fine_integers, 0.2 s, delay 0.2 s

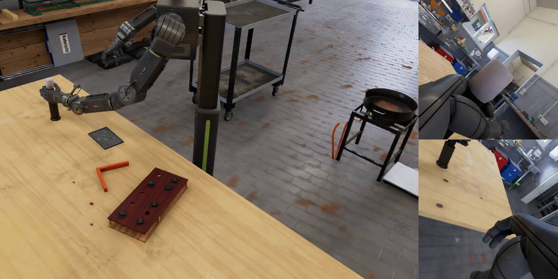R 403 -293 902, 0 0 -100, 97 26 0, 42, tips 12 12 104, 20 67 105, 5 67 105, -8 34 55, -18 33 50. L 635 10 911, 49 -87 7, -86 -50 -11, 9, tips 22 -21 105, 17 -37 89, 4 -48 92, -10 -55 98, -22 -68 92. Base. Camera 5 1642 1787, -7 -82 -57, -100 3 8
40321,-29293,90164,-19121,-24874,15,4237,1231,1192,10438,2013,6677,10513,526,6702,10492,-790,3391,5504,-1784,3268,4987,63503,1045,91080,14889,-9873,17007,920,2202,-2107,10523,1734,-3749,8897,423,-4825,9218,-1023,-5485,9784,-2169,-6848,9242,0,0,0

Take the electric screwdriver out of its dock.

40348,-29319,90144,-19128,-24884,15,4215,1235,1175,10438,2010,6685,10512,523,6708,10488,-791,3400,5506,-1778,3262,4986,63535,1019,91059,14893,-9867,17008,0,2844,-5269,8835,1735,-3638,5234,465,-3272,5551,-854,-3039,5174,-1853,-3149,4646,10,-9,-5
